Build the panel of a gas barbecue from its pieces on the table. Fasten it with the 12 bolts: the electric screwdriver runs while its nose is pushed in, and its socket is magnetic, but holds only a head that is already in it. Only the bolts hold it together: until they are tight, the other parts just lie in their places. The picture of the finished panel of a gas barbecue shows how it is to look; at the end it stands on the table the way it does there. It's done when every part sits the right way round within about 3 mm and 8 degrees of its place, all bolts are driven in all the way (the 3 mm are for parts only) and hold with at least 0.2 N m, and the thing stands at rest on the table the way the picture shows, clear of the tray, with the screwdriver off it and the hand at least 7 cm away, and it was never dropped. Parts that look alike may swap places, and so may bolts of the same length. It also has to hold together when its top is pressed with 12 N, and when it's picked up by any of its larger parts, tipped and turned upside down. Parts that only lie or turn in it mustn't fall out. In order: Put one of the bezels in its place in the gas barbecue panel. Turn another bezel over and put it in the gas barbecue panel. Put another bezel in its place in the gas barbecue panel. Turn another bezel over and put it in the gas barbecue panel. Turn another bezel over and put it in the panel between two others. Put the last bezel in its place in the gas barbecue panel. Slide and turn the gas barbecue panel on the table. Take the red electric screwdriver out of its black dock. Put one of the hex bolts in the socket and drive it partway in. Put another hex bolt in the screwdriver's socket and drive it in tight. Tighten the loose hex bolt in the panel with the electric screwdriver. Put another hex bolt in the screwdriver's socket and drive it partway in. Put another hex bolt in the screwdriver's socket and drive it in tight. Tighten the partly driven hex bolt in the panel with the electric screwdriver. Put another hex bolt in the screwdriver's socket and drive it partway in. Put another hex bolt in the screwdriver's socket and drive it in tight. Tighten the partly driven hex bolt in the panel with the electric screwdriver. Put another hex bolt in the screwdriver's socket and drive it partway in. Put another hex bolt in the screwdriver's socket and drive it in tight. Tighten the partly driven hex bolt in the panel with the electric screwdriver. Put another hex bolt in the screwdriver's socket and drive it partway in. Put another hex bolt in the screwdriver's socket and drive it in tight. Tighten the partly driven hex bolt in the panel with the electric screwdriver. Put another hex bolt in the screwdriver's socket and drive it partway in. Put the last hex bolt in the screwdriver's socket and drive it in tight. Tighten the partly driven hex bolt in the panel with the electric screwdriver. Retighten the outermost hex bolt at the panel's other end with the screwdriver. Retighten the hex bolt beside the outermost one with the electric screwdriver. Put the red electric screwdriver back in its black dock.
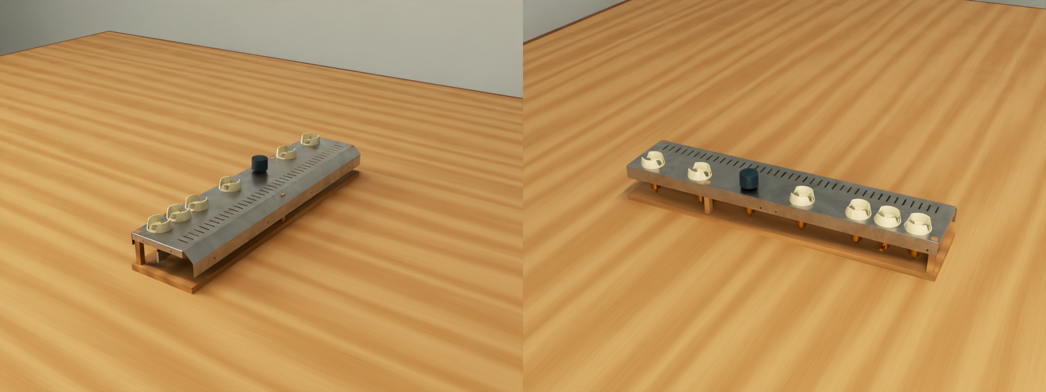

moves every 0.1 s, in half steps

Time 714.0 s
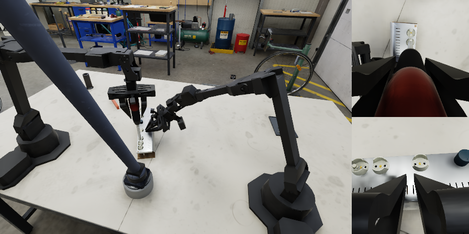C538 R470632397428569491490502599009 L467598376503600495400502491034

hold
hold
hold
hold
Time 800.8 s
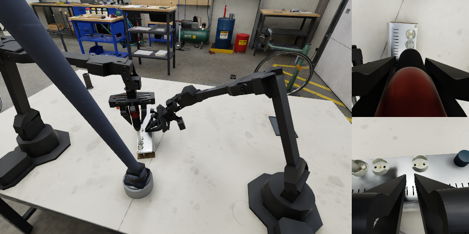C538 R470632397428569491490502600010 L466605376504600496400503492034

hold
L496510501
L498512501
hold
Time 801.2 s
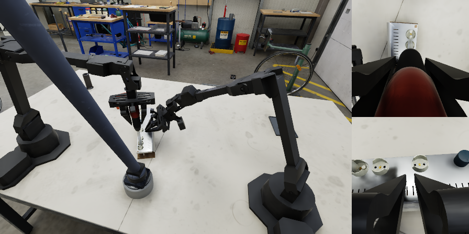C538 R470632397428569491490502600010 L466605376504600496400503492034

L497512500
L497512500
hold
hold
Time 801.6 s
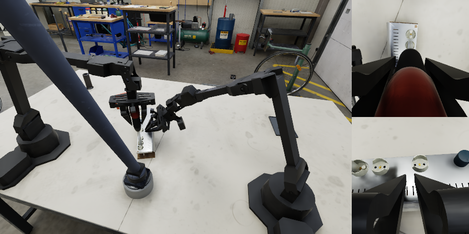C538 R470632397428569491490502600010 L466606376504600496400503491034

hold
L497512500
hold
hold
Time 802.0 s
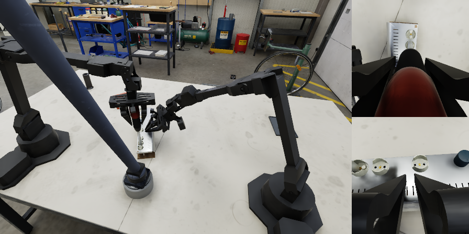C538 R470632397428569491490502600010 L466606376504600496400503491034

hold
L497512500501502504500
hold
hold
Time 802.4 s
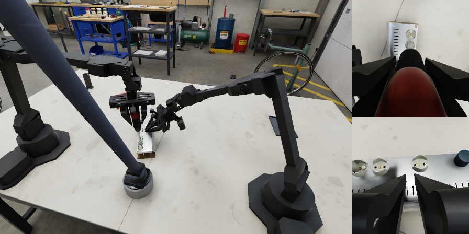C538 R470632397428569491490502600010 L466606376504600496400503491034

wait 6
L499510498500502503500
L502488499500500497500
L504464499500500490500
L506452498
L506446498
